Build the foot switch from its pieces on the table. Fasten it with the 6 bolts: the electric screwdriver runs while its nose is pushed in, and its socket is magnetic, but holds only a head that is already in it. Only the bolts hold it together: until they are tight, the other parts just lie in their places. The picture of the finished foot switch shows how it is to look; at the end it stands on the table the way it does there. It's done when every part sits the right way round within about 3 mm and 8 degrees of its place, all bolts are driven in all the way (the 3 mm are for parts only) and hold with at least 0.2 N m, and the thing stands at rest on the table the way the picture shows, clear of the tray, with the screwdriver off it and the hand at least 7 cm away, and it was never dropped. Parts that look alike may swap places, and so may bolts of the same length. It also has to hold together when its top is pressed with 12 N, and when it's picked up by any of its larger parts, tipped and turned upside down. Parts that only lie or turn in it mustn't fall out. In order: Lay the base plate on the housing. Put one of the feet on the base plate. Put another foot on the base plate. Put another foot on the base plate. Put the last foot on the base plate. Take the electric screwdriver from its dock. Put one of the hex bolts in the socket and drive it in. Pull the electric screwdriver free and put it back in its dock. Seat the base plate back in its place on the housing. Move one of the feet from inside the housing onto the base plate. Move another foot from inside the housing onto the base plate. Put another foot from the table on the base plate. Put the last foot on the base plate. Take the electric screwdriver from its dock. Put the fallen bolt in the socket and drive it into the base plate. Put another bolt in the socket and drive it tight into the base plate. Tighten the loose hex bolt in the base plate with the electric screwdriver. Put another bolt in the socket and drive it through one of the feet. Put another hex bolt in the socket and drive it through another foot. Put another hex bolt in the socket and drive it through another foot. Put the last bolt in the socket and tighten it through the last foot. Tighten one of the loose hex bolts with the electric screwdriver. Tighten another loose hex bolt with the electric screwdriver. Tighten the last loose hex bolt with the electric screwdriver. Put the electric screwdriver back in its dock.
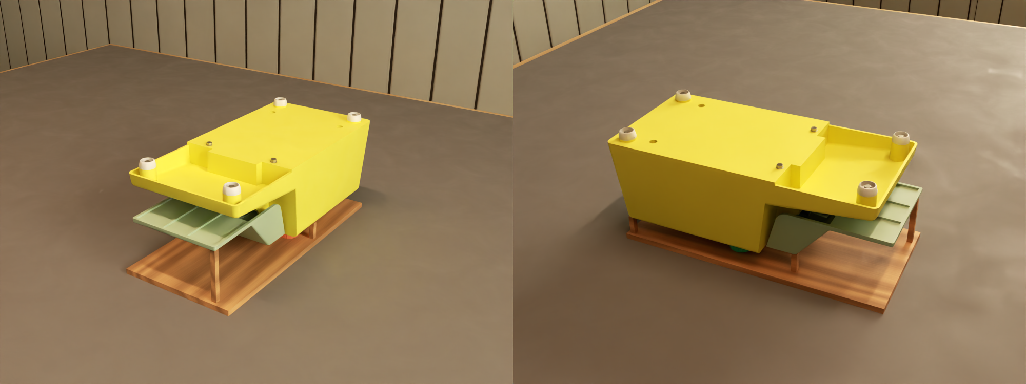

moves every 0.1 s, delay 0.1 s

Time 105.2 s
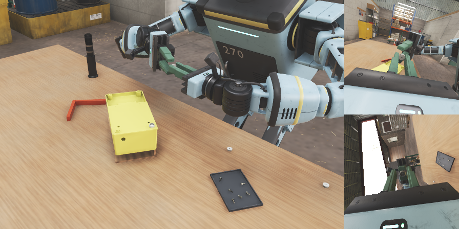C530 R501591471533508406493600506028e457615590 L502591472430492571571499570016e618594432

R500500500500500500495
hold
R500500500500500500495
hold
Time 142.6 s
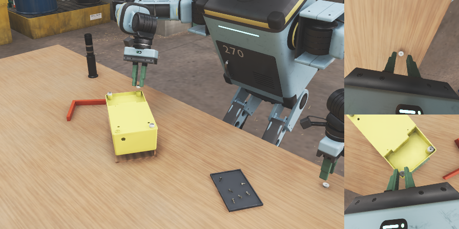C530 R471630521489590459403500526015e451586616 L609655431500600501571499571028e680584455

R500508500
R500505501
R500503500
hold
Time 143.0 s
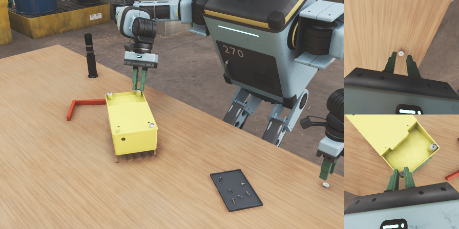C530 R471634521489590459403500526015e451588616 L609655431500600501571499571028e680584455

hold
hold
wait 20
R500501500
R500501500500500500515
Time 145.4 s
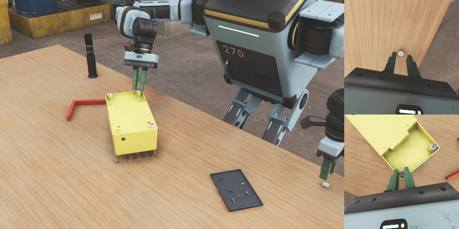C530 R471634521489590459403500526015e451588616 L609655431500600501571499571028e680584455

R500501500500500500512
hold
hold
hold
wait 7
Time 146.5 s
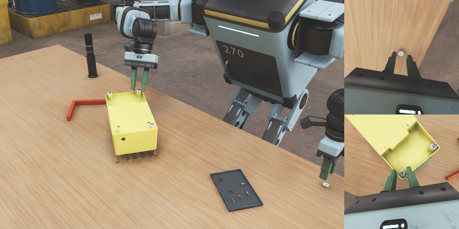C530 R471634521489590459403500526027e451588616 L609655431500600501571499571028e680584455

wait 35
R500499500 L500502500
R500496500 L501505499
R501492498499501499500 L502509498
R502486495496503496500 L503515497
R504480492493505493500 L503517497
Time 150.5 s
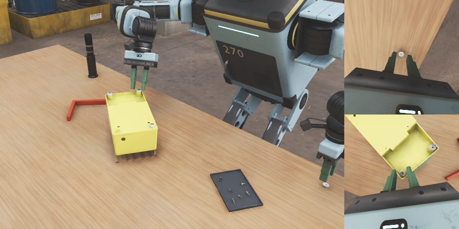C530 R472632521489590458404500527027e451587616 L609657430500600501571499571028e680584455

R505475488489507490500 L501513498
R507472484485509486500 L500509500
R509470480483510483500 L500505500
R510470477483510481500 L500502499500500500495
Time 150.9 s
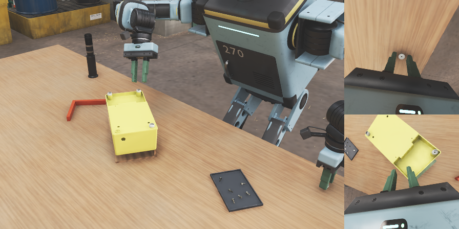C530 R474622516497583445408519535027e451587618 L610663429500600501571499571028e679584454

R511470474483509480500e500502501 L500501499
R512472473483508479500 L500501500500500500495
R513473473483508478500
R514475472484507477500 L500500500500500500495
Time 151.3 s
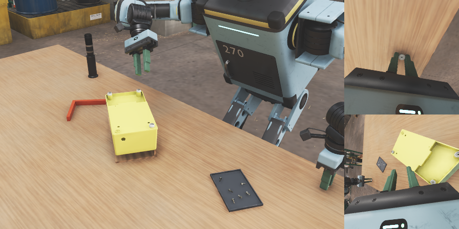C530 R478609505510566425424554537027e451588619 L610663429500600501571499571018e679584454

R515476472485505476500
R516478471486504476500
R516480471486503475500e500515482
R517481472487501476500 L500500500500500500495
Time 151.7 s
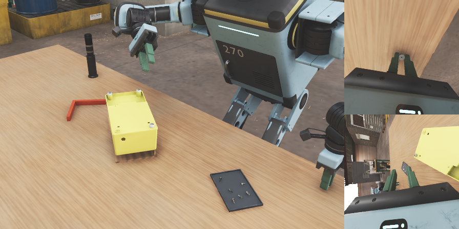C530 R485599493522542412452583527027e451594613 L610663429501600501571499571016e678584454

R518483474488500477500
R518486476490500480500
R516491479492499485500 L500500500
R512494484494499490500
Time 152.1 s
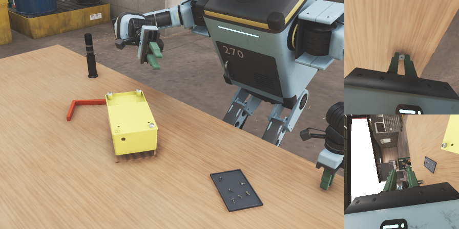C530 R492592481531516406484598512027e452602603 L610663429500600501571499571016e679585454

R508497490497500494500
R505500495
R502500498
hold
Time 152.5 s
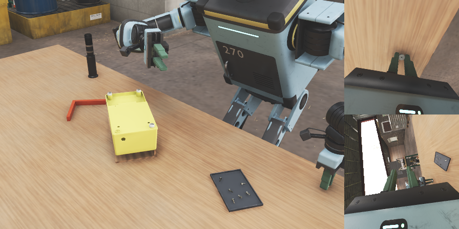C530 R496590476533508406494600506027e454608597 L610663429501600501571499571016e679585454

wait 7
L500499500
L500496500
L498491501501500501500
L493485503503500503500
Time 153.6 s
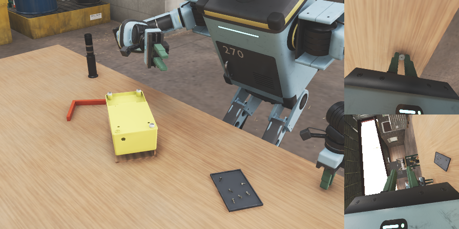C530 R496590476533508406493600506027e454608597 L610663429500600501571499571016e679585454

L485479506505500505500
L476474508508500508500
L469470510511500511500
L463469513513500513500
